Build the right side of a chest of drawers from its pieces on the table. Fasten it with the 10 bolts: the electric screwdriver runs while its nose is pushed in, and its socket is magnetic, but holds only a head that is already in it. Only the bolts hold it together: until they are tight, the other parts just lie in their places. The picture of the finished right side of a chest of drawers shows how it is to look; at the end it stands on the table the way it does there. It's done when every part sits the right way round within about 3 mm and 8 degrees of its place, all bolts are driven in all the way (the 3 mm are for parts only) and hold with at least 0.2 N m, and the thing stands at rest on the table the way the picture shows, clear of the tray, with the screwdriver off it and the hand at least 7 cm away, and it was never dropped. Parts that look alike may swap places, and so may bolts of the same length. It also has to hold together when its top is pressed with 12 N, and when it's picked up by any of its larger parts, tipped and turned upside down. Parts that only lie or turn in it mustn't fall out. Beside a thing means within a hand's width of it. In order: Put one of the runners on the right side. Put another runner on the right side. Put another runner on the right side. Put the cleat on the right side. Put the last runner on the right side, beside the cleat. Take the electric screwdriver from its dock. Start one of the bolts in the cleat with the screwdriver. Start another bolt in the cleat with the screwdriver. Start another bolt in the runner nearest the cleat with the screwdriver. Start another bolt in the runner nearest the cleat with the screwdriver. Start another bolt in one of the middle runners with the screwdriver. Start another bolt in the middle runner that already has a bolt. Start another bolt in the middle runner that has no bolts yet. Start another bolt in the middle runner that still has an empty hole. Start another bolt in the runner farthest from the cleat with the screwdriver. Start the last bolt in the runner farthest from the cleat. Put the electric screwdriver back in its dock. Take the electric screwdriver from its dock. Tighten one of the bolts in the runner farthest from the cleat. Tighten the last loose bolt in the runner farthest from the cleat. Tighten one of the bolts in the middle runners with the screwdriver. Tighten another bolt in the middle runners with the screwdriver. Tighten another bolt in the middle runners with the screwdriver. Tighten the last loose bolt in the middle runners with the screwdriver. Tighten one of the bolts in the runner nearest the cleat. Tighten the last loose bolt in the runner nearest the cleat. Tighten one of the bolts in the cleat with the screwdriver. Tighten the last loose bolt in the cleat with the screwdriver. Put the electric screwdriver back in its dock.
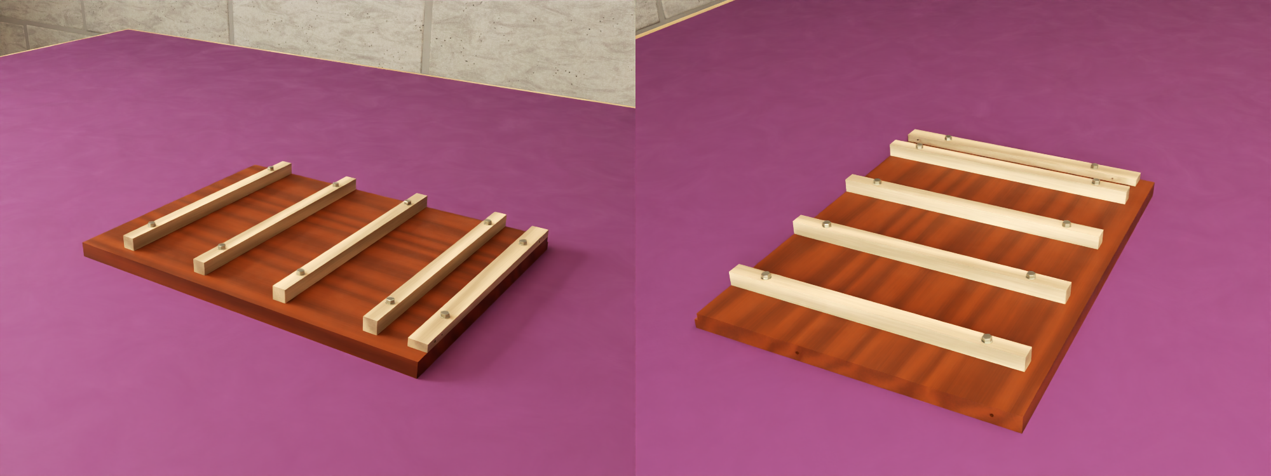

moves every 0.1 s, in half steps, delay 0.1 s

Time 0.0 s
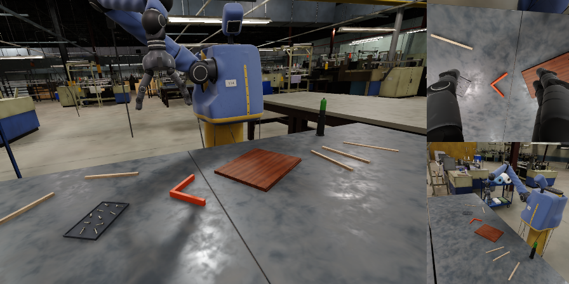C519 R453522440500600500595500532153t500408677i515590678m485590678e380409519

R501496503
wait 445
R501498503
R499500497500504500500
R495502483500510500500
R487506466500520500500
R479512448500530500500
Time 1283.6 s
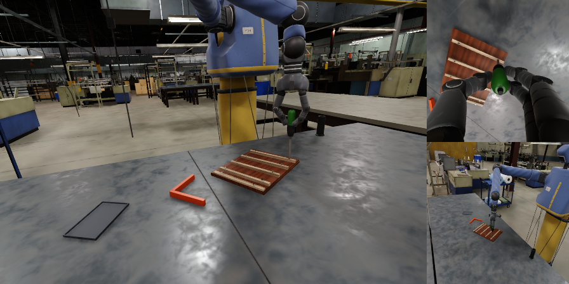C519 R573547443502600500593498464016t500480676i515521678m485516677e480405465

R501504504
hold
hold
R502504505
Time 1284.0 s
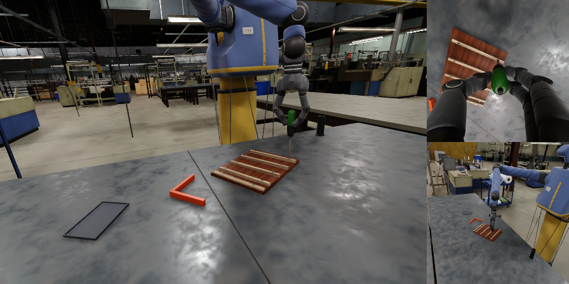C519 R573547443502600500593498464016t500480676i515521678m485516677e480405465

hold
hold
hold
R501504504
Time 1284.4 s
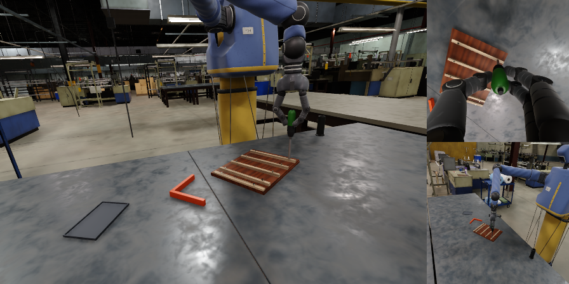C519 R573548443502600500593498464016t500480676i515521678m485516677e480405465

hold
hold
R501504503
hold
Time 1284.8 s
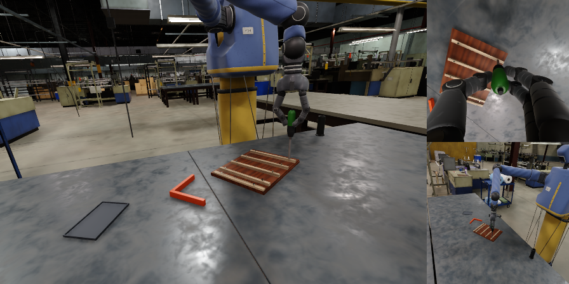C519 R573548443502600500593498464016t500480676i515521678m485516677e480406465

hold
R501504504
hold
hold
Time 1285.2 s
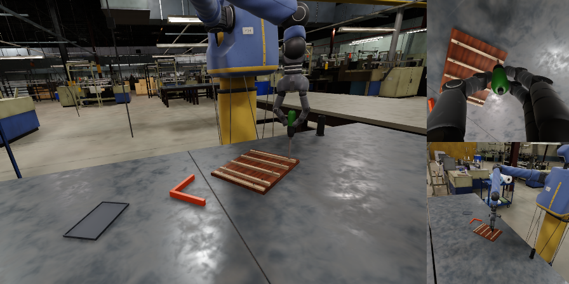C519 R573548443502600500593498464016t500480676i515521678m485516677e481406465

R501504504
hold
hold
R501504504
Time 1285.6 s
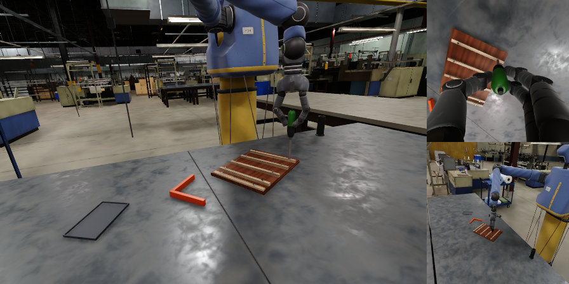C519 R573548443502600500593498464016t500480676i515521678m485516677e481406465

hold
hold
hold
hold
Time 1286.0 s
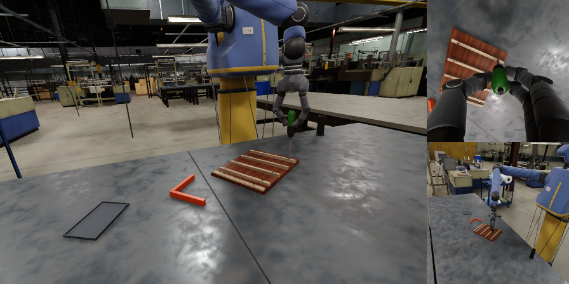C519 R573548443502600500593498464016t500480676i515521678m485515677e481406465

hold
hold
hold
hold
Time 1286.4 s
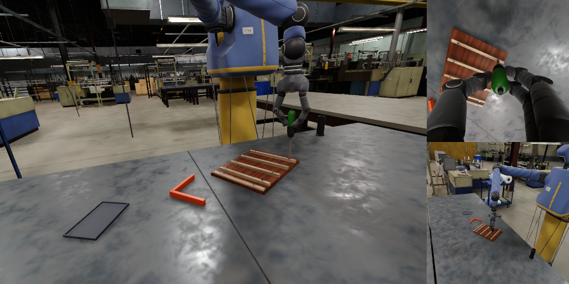C519 R573548443502600500593498464016t500480676i515521678m485515677e481406465

hold
hold
Ri500476490
hold
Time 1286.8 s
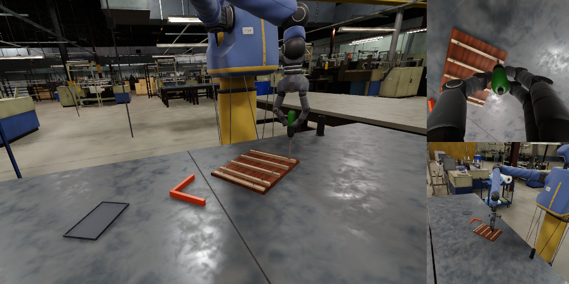C519 R573548443502600500593498464016t500480676i515521678m485515677e481406465

hold
hold
hold
hold
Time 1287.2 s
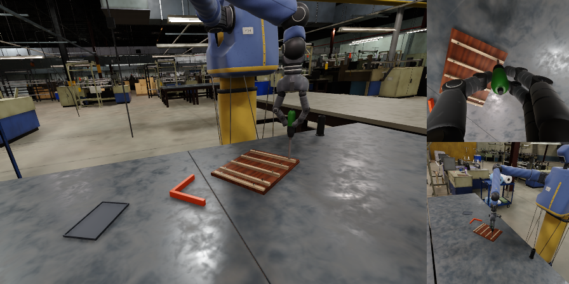C519 R573548443502600500593498464016t500480676i515521678m485515677e481406465

hold
hold
hold
hold
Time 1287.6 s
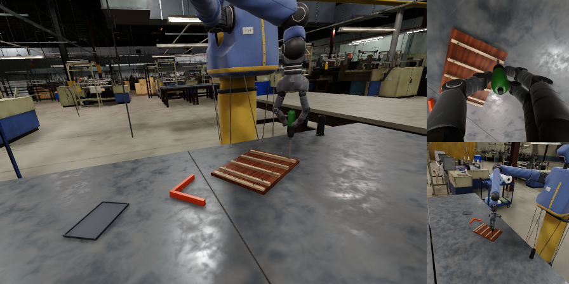C519 R573548443502600500593498464016t500480676i515521678m485515677e481406465

hold
hold
hold
hold
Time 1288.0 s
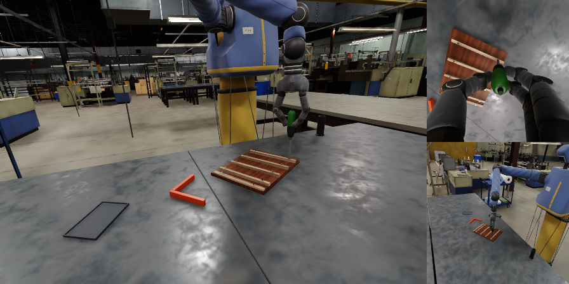C519 R573548443502600500593498464016t500480676i515521678m485515677e480406465

hold
hold
hold
hold
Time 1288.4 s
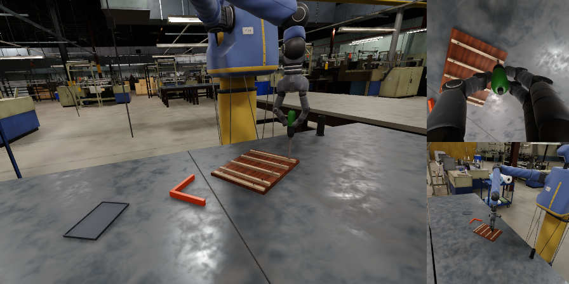C519 R573548443502600500593498464016t500480676i515521678m485515677e480406465

hold
hold
hold
hold
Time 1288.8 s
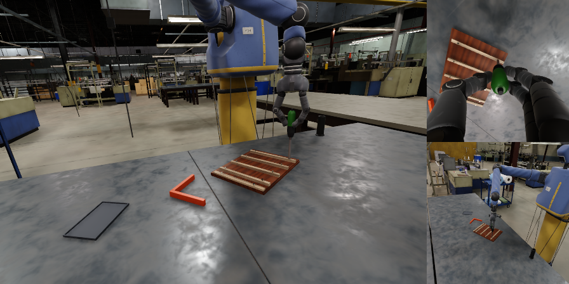C519 R573548443502600500593498464016t500480676i515521678m485515677e480406465

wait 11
R501504504500498500500
R501500503500490500500
R501496503500482500500
hold
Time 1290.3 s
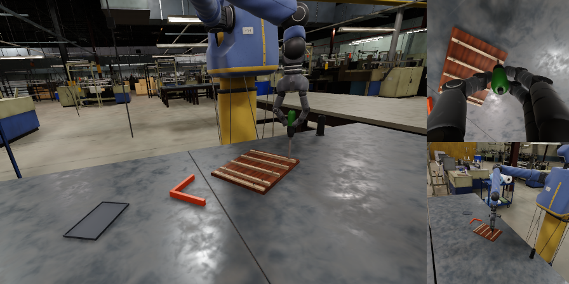C519 R573548443502600500595498468016t500480676i515521678m485515677e481406465

R501496504
R501492504500504500500e500498500
R501488504500506500500
R503488503
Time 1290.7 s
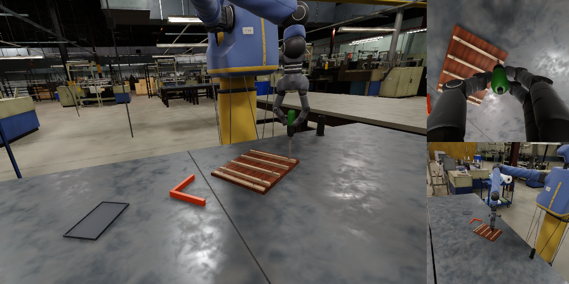C519 R573547443502600501595498470016t500480676i515521678m485515677e481405465

R503490503500502500500
R501494503
hold
hold
hold
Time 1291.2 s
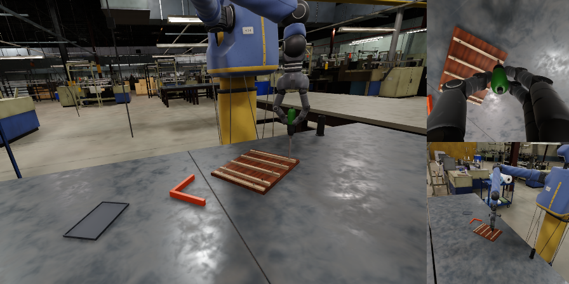C519 R573546443502600501595498468016t500480676i515521678m485515677e480404465

hold
hold
hold
Rm500484493
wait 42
R501494503
R501490503
R501486503
R501484503
R501482504
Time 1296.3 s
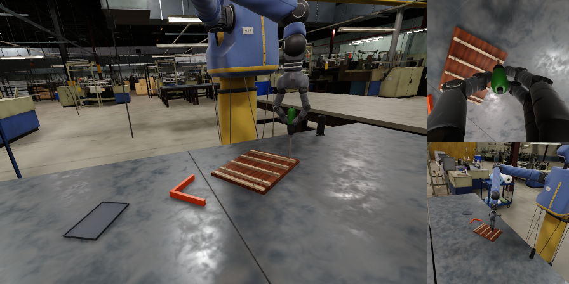C519 R573545443502600501595498468016t500480676i515521678m485515677e480403465

R498480506
R488474515
R472468530e466480511
R455468548
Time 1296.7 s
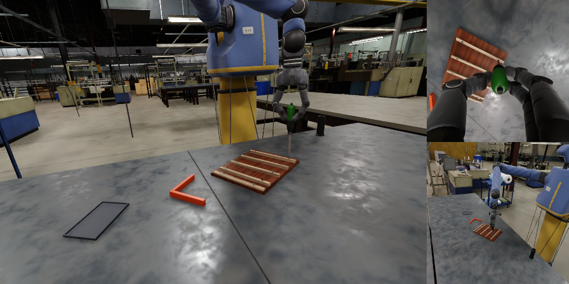C519 R571541445502600501595498468016t500480676i515521678m485515677e476400466

R438474560
R428482570e421494525
R424492570
R429498568
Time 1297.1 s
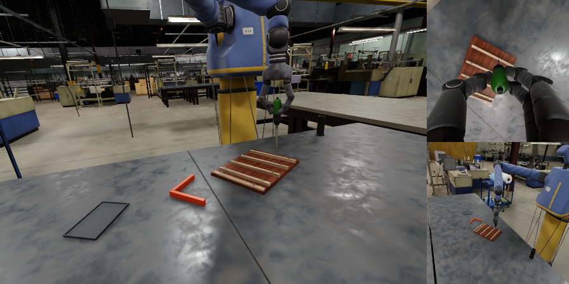C519 R558537457503600500595497468016t500480676i515521678m485515677e460398472

R440510561e423542523
R453520549
R462526535
R477524523
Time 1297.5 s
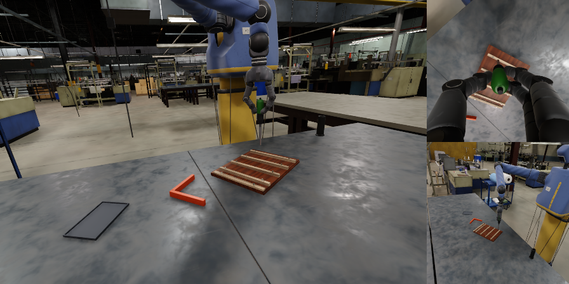C519 R546539468503600500595498468016t500480676i515521678m485515677e449403475

R489520513
R497512508
Rm500484494
R501496503
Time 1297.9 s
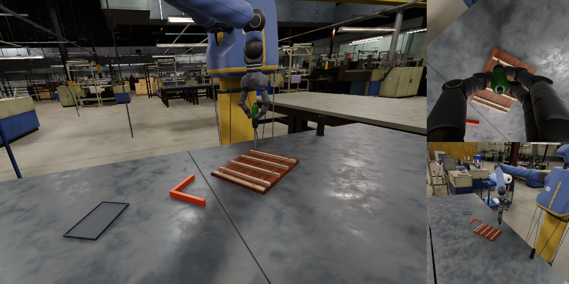C519 R543545471502600501595498468016t500480676i515521678m485515677e446407476

hold
hold
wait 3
Rm500484493
hold
